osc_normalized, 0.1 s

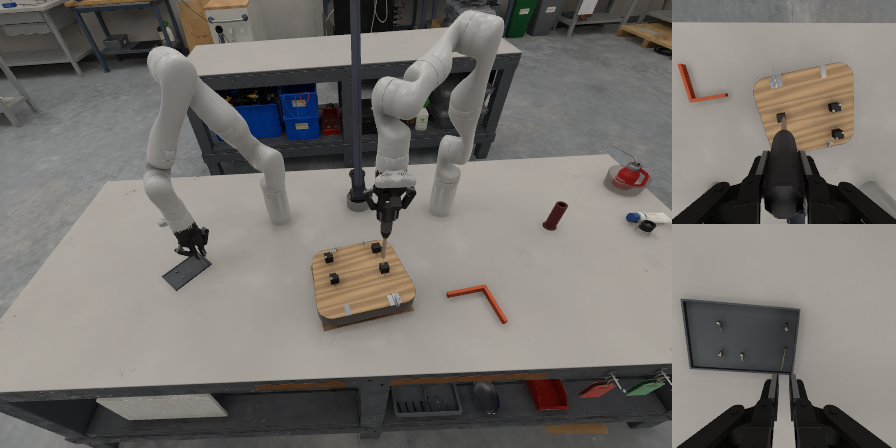R 290 -584 69, 1 5 -100, -81 59 2, 12. L 411 47 331, 2 -1 -100, 0 -100 1, 30. Camera 1043 -77 929, -71 -2 -71, 2 100 -5

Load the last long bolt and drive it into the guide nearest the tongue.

[-0.011, -0.018, -0.034, -0.027, 0.001, -0.095, 0.73, 0.000, -0.001, 0.000, 0.000, 0.000, 0.000, 0.54]
